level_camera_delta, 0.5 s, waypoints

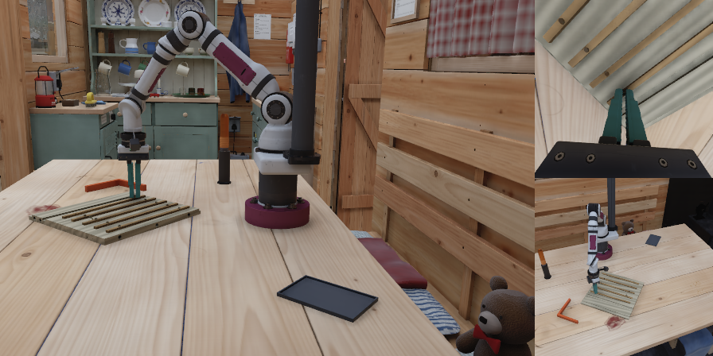R -367 355 1340, -1 100 0, -98 -1 -21, 5. Camera 1149, 1 22 98, 100 -2 0

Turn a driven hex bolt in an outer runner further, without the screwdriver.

R500507500500500500495
